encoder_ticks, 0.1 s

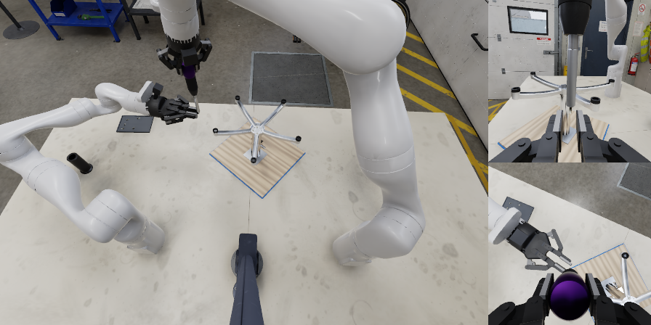R joints 47 38 -32 43 33 87 138, 445 189 1163, 32 16 -93, 43 -90 -1, 36. L joints -62 94 -80 98 2 63 97, 449 217 976, -16 -99 -1, -99 16 4, 15. Camera -93 4 1570, 51 3 -86, 6 -100 0
2578,2478,1683,2542,2428,3034,3614,36,1342,3120,1133,3160,2067,2765,3154,15

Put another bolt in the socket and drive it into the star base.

2563,2460,1679,2555,2421,3036,3622,27,1341,3072,1160,3158,2041,2768,3076,15
